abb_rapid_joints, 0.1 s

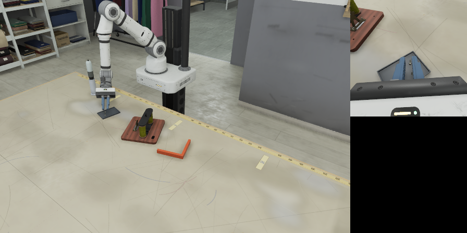R joints 16 42 132 119 53 2, 555 22 44, 62 55 -57, 69 -72 6, 14. Torso joints 455. Base. Camera 1359 1109 844, -67 -49 -55, -59 81 0
MoveAbsJ [15.6,42.3,131.8,119.1,52.9,2.1], vmax, fine, tool0;
g_MoveTo 14.0;
Set_torso [455.0];
Set_base [0.0,0.0,0.0];

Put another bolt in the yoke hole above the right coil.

MoveAbsJ [15.6,44.8,133.4,125.9,58.5,1.1], vmax, fine, tool0;
g_MoveTo 12.7;
